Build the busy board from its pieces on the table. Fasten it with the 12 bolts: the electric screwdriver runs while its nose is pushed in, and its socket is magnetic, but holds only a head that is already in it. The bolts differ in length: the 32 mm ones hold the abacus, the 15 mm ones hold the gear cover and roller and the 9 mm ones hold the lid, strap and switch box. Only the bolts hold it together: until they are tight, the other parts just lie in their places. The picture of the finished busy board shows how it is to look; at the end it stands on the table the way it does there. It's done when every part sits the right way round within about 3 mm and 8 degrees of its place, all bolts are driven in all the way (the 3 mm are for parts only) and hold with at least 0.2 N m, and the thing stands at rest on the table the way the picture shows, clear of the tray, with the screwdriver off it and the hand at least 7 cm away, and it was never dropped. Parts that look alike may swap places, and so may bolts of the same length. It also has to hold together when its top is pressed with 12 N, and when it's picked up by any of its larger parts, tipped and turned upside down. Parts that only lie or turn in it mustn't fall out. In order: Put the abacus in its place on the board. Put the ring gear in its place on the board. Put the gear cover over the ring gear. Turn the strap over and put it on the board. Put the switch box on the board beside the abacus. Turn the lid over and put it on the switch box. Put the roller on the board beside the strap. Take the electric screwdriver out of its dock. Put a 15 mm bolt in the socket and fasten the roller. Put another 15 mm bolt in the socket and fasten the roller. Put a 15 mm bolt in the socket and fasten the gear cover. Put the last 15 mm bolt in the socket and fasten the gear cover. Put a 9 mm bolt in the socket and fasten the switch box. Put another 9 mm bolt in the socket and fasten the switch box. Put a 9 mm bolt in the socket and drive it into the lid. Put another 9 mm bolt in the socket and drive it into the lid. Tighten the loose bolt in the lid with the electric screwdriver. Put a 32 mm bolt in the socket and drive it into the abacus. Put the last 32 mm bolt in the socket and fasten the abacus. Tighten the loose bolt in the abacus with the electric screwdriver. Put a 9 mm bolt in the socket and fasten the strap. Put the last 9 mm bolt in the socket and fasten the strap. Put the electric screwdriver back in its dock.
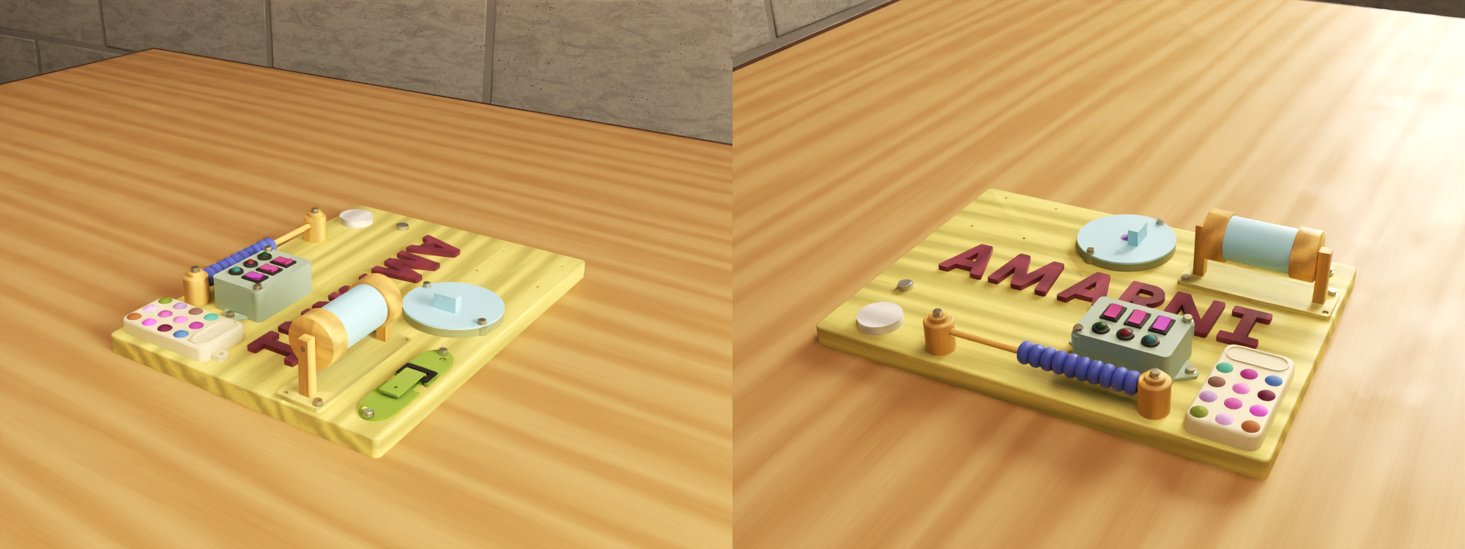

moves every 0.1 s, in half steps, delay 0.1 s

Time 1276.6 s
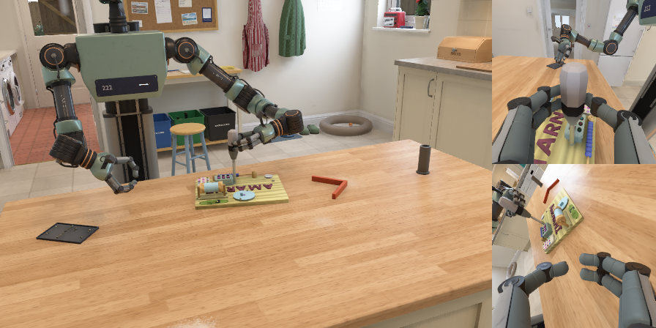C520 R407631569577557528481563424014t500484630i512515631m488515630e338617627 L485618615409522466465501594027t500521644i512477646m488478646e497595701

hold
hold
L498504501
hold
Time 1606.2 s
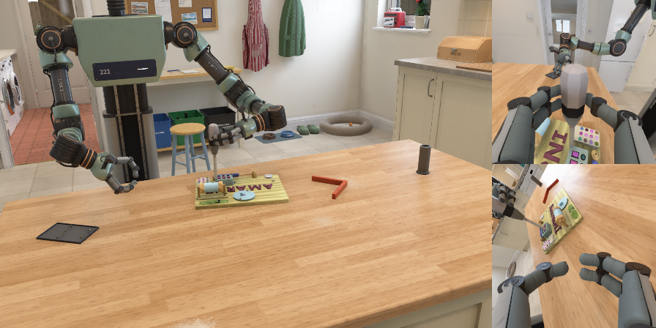C520 R407631569577558527480562424014t500484629i512515631m488515631e337603629 L469610609408519465465501594027t500522644i512477646m488478646e488590699

hold
hold
hold
hold
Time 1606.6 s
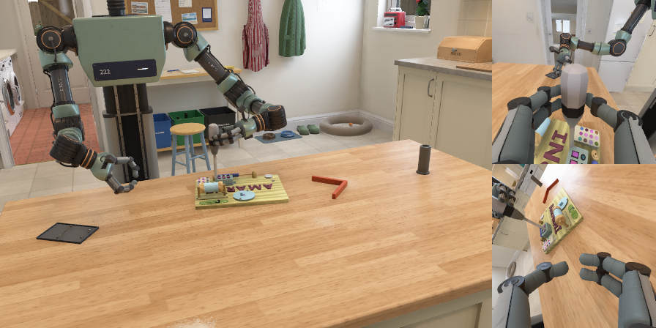C520 R407631569577558527480562424014t500484629i512515631m488515631e337603629 L469610609408519465465501594027t500522644i512477646m488478646e488590699

hold
hold
hold
hold
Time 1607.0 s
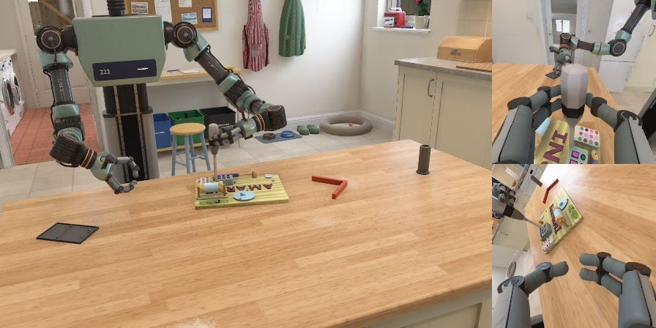C520 R407631569577558527480562424014t500484629i512515631m488515631e337603629 L469610609408519465465501594027t500522644i512477646m488478646e488590699

hold
hold
hold
hold
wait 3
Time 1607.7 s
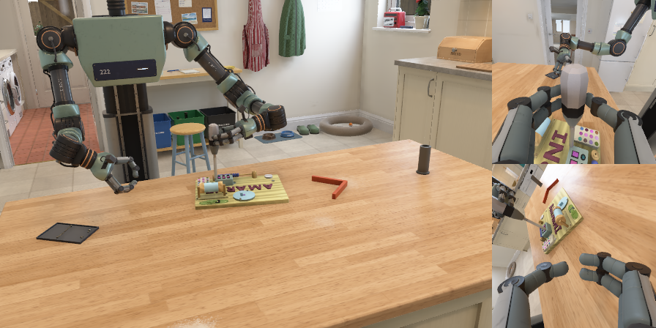C520 R407631569577558527480562424014t500484629i512515631m488515631e337603629 L469610609408519465465501594027t500522644i512477646m488478646e488590699

hold
hold
hold
hold
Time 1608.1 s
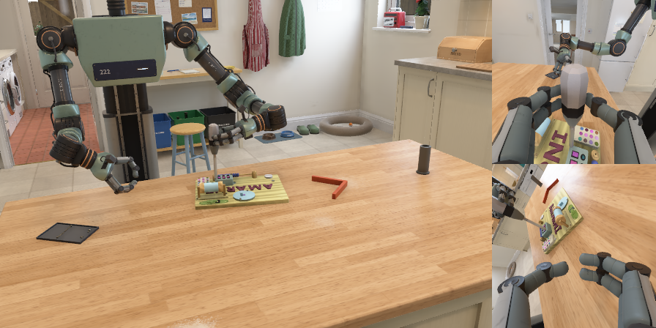C520 R407631569577558527480562424014t500484629i512515631m488515631e337603629 L469610609408519465465501594027t500522644i512477646m488478646e488590699

hold
hold
hold
hold
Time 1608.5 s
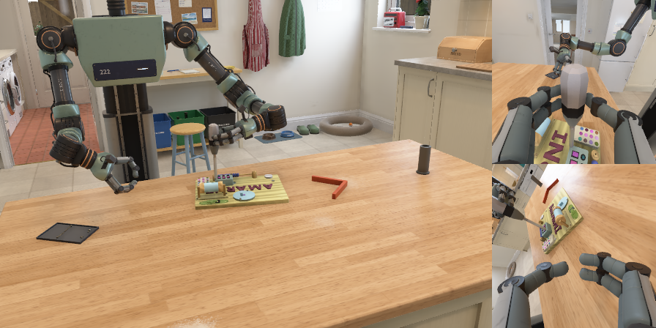C520 R407631569577558527480562424014t500484629i512515631m488515631e337603629 L469610609408519465465501594027t500522644i512477646m488478646e488590699

hold
hold
hold
hold
hold
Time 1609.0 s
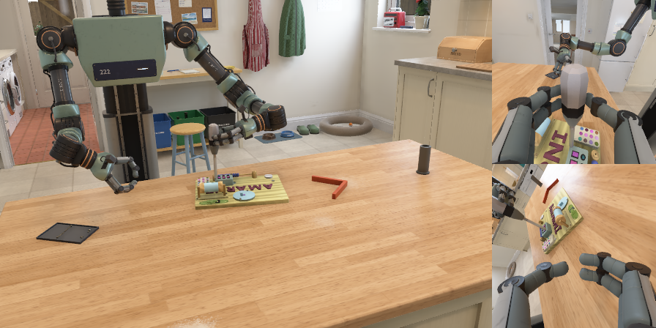C520 R407631569577558527480562424014t500484629i512515631m488515631e337603629 L469610609408519465465501594027t500522644i512477646m488478646e488590699

hold
hold
hold
hold
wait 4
